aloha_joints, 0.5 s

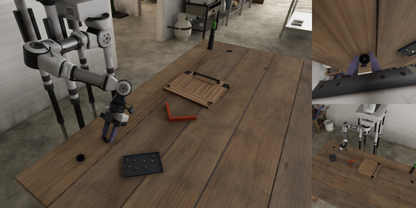R joints 90 97 -108 122 -122 91 -54, 582 -341 21, 0 -57 -82, 100 0 0, 30. Torso joints 567. Base. Camera 1099 -750 672, -44 67 -60, 83 56 0
[1.573, 1.696, -1.878, 2.124, -2.137, 1.588, -0.949, 0.27, 0.567, 0.000, 0.000, 0.000]

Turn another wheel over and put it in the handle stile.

[1.690, 1.627, -1.729, 1.986, -1.807, 1.472, -1.249, 0.22, 0.570, 0.000, 0.000, 0.000]
